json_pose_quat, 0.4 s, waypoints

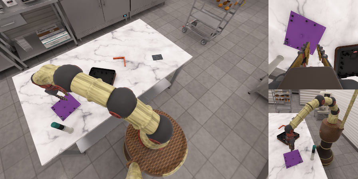R 707 348 117, 1 -5 -100, 62 -79 5, 28. Base. Camera 32 156 984, 38 -30 -88, -62 -78 1
{"arm": {"position": [0.707, 0.348, 0.117], "rotation": [0.025, 0.945, 0.325, -0.003], "gripper": 0.028}, "base": [0.000, 0.000, 0.000]}

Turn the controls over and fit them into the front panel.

{"arm": {"position": [0.692, 0.409, 0.081], "rotation": [0.030, 0.990, 0.141, 0.003]}}
